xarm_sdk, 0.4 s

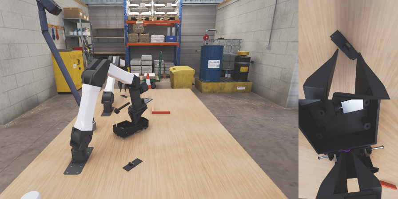R 283 -13 50, 14 15 -98, -71 70 1, 18. L 124 687 61, 3 -1 -100, -98 18 -3, 39. Camera 368 -1014 498, 0 96 -30, 100 -1 -1
right.set_servo_cartesian([282.6, -13.0, 49.8, 179.6, 11.7, -134.7])
right.set_gripper_position(199)
left.set_servo_cartesian([124.3, 687.4, 61.1, -178.3, -0.2, -100.2])
left.set_gripper_position(447)

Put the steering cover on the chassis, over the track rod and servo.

right.set_servo_cartesian([284.2, -10.9, 76.8, 179.5, 12.8, -134.8])
left.set_servo_cartesian([124.4, 687.3, 61.1, -178.3, -0.3, -100.2])
